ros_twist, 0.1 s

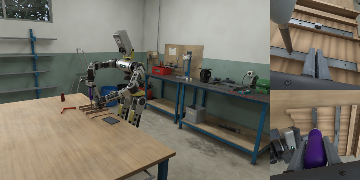R 496 52 209, 1 0 -100, 17 -98 0, 33. L 446 54 50, 0 -79 -62, -100 -1 1, 3. Base. Camera 1187 1719 708, -57 -78 -25, -81 58 3

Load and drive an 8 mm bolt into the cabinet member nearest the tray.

right_twist: {linear: {x: 0.003, y: -0.001, z: -0.022}, angular: {x: 0.00, y: 0.00, z: 0.00}}
right_gripper: {position: 0.024}
left_twist: {linear: {x: 0.000, y: 0.000, z: 0.000}, angular: {x: 0.00, y: 0.00, z: 0.00}}
left_gripper: {position: 0.007}
cmd_vel: {linear: {x: 0.000, y: 0.000}, angular: {z: 0.00}}
